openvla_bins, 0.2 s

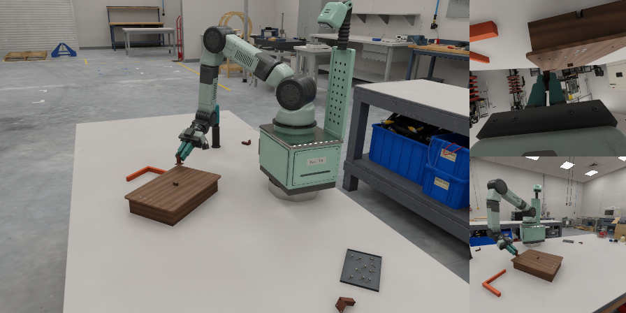R -213 -1 1455, -41 75 -52, 88 18 -44, 12. Camera 659, 1 -93 -37

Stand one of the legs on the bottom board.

125 133 135 128 128 128 0
